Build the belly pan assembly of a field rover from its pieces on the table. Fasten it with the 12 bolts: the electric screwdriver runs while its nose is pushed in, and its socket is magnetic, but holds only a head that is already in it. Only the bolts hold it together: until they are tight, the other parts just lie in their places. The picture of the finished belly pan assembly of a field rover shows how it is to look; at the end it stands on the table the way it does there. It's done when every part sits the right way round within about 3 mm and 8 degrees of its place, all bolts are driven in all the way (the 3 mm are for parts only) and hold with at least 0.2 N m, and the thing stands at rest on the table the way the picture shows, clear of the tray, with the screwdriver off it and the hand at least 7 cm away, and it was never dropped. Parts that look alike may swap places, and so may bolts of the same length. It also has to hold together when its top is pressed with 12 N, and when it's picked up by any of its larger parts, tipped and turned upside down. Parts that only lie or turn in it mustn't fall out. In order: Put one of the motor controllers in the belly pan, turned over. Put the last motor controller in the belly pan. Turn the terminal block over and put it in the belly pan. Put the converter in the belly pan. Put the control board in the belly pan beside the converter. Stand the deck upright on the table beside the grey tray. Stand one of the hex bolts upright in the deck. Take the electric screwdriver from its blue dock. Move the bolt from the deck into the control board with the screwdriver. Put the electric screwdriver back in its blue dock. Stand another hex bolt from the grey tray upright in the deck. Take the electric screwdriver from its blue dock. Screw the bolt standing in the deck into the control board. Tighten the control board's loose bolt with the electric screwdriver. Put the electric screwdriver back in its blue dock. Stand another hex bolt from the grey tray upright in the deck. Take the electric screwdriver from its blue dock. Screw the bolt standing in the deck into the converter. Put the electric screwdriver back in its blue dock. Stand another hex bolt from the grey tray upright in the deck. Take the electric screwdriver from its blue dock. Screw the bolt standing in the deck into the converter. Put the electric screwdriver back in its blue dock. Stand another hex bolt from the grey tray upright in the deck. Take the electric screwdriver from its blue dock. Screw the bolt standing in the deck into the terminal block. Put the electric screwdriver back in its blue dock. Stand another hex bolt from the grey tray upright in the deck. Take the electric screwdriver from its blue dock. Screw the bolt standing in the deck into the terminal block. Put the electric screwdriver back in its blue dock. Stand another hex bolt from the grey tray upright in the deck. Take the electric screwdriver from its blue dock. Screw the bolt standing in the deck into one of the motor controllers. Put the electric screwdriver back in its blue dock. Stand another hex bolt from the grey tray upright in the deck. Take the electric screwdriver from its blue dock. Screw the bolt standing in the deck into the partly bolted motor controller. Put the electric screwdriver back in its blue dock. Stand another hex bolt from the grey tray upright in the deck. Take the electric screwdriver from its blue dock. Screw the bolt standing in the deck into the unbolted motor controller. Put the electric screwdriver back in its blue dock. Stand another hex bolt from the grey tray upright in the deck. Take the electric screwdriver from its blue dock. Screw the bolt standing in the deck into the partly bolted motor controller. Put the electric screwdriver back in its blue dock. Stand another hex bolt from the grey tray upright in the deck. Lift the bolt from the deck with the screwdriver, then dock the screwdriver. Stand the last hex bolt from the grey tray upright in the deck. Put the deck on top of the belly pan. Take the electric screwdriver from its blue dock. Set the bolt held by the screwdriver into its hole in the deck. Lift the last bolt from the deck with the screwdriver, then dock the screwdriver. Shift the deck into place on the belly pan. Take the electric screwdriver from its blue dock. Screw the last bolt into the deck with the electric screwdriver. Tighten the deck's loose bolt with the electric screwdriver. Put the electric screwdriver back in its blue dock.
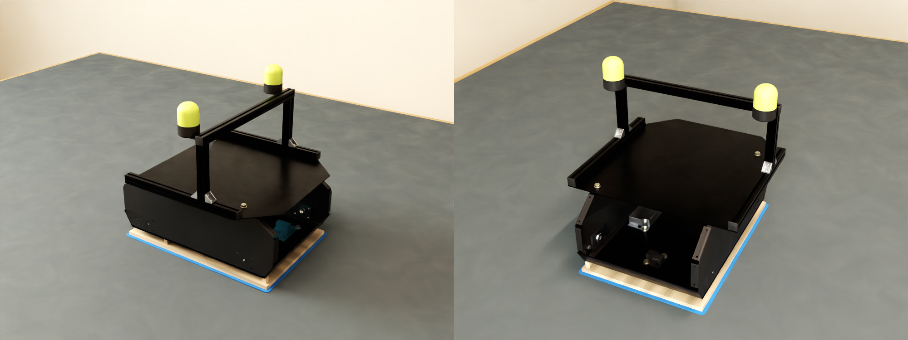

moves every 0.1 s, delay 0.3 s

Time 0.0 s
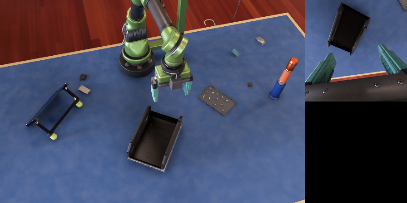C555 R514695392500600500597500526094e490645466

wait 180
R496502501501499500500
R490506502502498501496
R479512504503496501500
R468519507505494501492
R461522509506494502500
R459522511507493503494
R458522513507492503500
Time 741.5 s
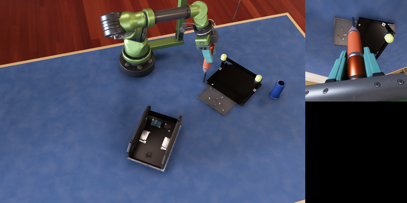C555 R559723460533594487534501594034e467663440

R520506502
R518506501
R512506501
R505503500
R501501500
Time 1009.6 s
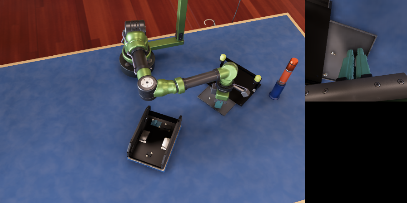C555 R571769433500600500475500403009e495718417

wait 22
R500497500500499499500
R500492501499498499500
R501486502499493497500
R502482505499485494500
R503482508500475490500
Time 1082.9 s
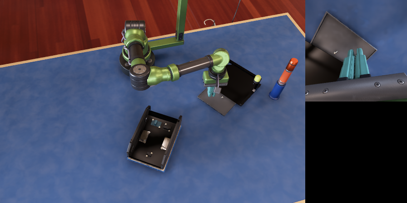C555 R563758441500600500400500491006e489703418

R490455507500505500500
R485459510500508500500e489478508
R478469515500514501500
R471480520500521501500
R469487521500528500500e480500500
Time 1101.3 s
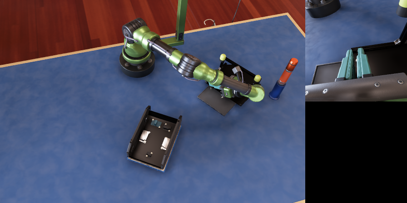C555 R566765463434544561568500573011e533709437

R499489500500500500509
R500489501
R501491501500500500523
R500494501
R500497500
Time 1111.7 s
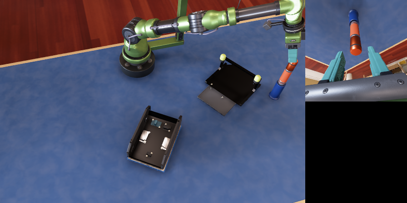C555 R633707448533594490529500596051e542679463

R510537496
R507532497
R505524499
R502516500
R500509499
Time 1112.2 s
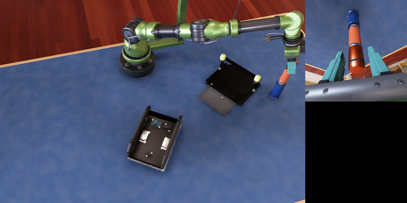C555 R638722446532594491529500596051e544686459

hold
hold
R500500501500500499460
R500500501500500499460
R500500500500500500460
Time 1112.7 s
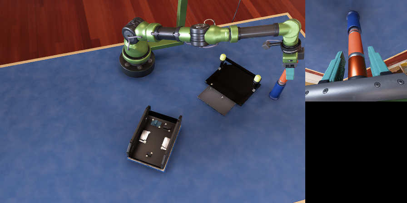C555 R639730446533594490529499596051e544689457

hold
R500500500500500500460
R500500500500500500490
R500500500500500500490
R500500500500500500490
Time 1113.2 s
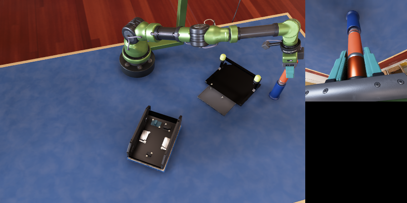C555 R639730446533594490529499596035e543689456

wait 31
R500498500
R500494500
R500488500
R500481501499500499500
R498476501498500498500e496492500
R495473500498500496500
R493472500498500495500
R492469502498500495500
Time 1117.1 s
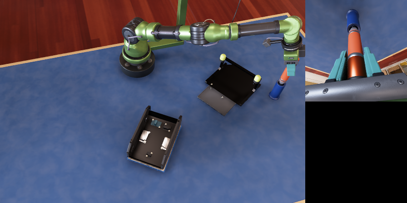C555 R639727446533594490529499596034e544687458

R492467503499500497500
R492465501
R486465501
R479465504
R470467506500501500500
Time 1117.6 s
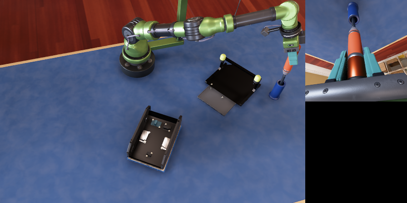C555 R635710447541590487529501596034e537679455

R463471508501501501500e468477488
R458478508501501502500
R455484509
R453493509501501502500
R451500509e455487486
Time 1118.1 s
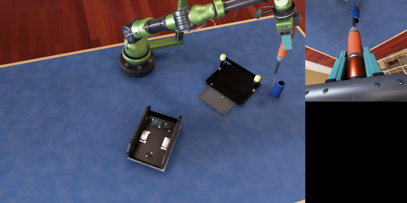C555 R622692449540591487530501595034e526667454

R451507508501501502500
R452513508501502502500
R454518507501501502500e459500487
R456522507501501502500
R459527507501501502500
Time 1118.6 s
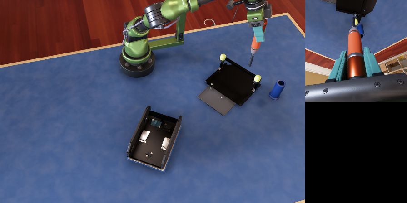C555 R599688454538591487531501595034e501658446

R461530507501501502500e469512486
R465532506
R469535506501501501500
R473535505
R478533504500500501500e486514489
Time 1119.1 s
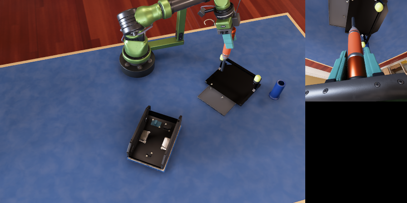C555 R572703458535593486534501594034e480661439

R485525503
R492516502501500501500
R497508501
hold
hold
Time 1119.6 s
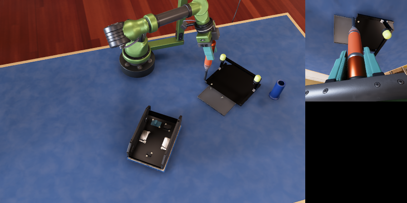C555 R559721460534593486534501594034e470669434

hold
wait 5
R502500500
R507502500
R513504500
R518505500
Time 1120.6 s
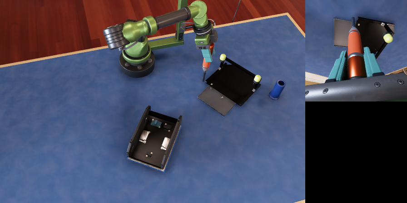C555 R558723461533594487535501594034e470669433

R520506500
R517507500
R513506500
R507504500
R502502500
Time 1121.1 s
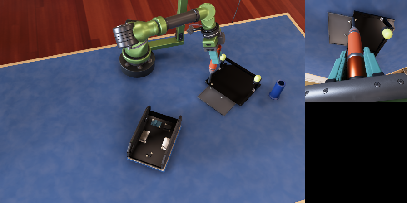C555 R567726460533594487535501594034e478668433

hold
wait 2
R500499500
hold
hold
R500500500
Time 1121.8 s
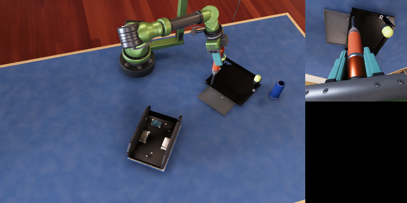C555 R570728460533594487535501594034e481668433

R500500501
R500501501
R500502501e502503498
R500503501
R500503501
R500504500500500500500
R500504500
hold
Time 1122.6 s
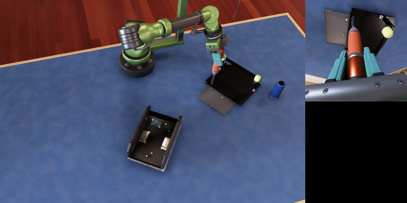C555 R570729461533593487535501594034e482669432

R499504499
R500504500
R501503500
R501503501
R500503501
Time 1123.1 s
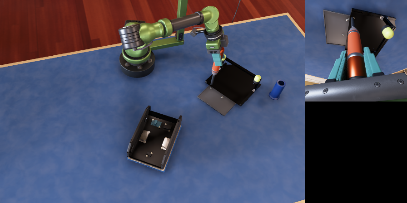C555 R570729461533594487535501594034e482669432

R498503500
R498503500
R498503500
hold
R498503499
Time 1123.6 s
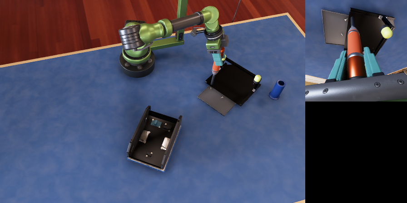C555 R570730461534593487535500594034e482669432

R499503498
hold
R500503499
hold
hold
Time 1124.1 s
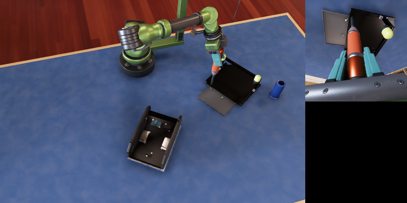C555 R570730461534593488535500594034e482669432

R499500500
R499497499
R499494499
R499490500
R492488500
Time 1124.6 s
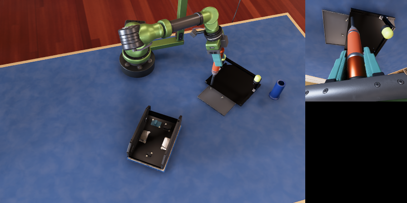C555 R570730461534593487534500594034e482669432

R484489500
R477491500e477503499
R473493499
R481496498
R492498499
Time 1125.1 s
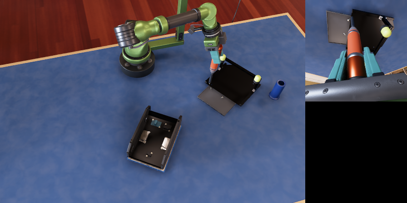C555 R566725461533593487535501594034e478668433

hold
hold
hold
hold
hold
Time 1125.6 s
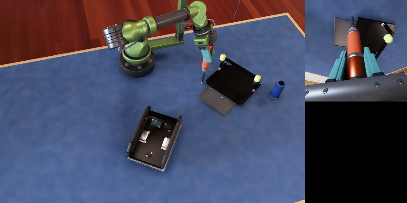C555 R558723460533593487535501594034e469669433

hold
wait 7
R500497499
R500492498500501500500
R497487493500503500500
R491484484500506500500
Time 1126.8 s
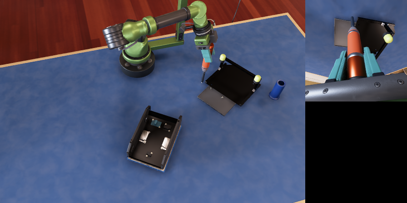C555 R558723460533593487535501594034e470669433

R486484474500510500500
R481487465500514500500
R477489461499516500500e473503508
R475490459499517500500
R473491459500517500500
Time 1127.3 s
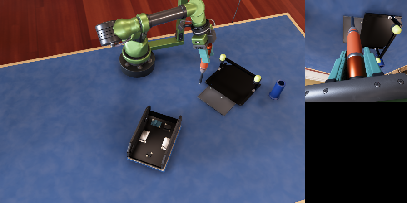C555 R554716451531594483546501589034e464668436

R471490460500517500500
R470489462500516500500e477503512
R468490464500516500500e479511504
R466491466500516500500e481519497
R465491467499516500500e483522494
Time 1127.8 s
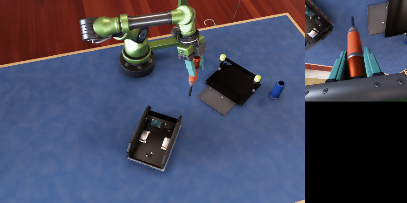C555 R539711429525593474571501570034e449669441

R465491468499516500500e485521495
R464491470500516500500e487519497
R463491471500516500500e487517498
R462491472500516500500e488516500
R463493475500515500500e489515500
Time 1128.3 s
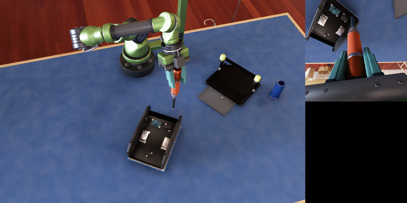C555 R522707412517593468587501548034e439678441

R466497478499513500500e489515501
R474507483499510500500
R484520490500507500500e491519499
R492530496
R497534498500501500500e493528495
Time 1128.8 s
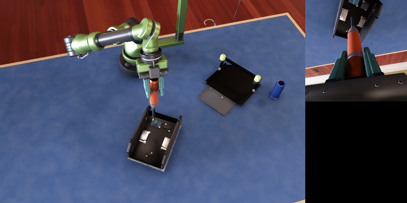C555 R500703397508593464598500520034e432687441

R499531499
R501521501
R501511501e500511497
R500504500
hold
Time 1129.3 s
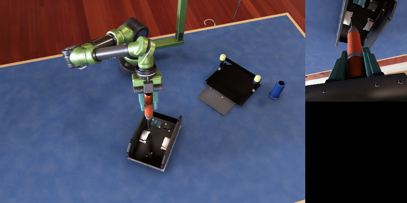C555 R496719395506593463599500516034e428700440

hold
hold
hold
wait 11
R500501501
R500504501
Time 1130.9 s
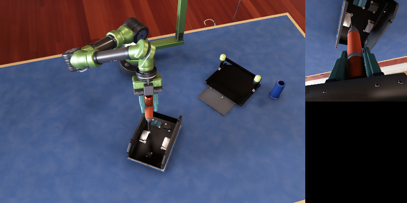C555 R497721395506593464599500516034e427703439

R500506500
R500505499
R500504499
R500504500
R500503500
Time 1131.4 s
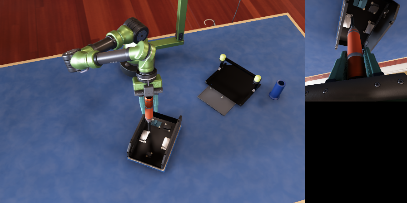C555 R497724395506593464599500516034e427704439

R499502500
R499502500e500505499
hold
R500501500
R500502500
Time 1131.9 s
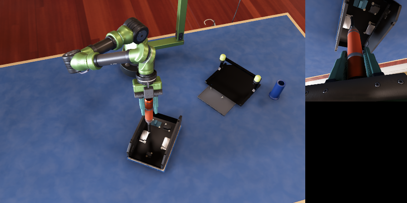C555 R496726395506593464599500516034e427706439

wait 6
R500501500
R500500501
hold
hold
R500499499
R500498498
hold
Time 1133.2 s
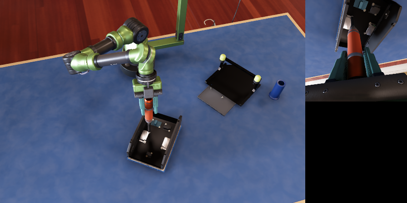C555 R496726395506593464599500516034e427707439

R501499500
hold
R501499501
hold
R500499501
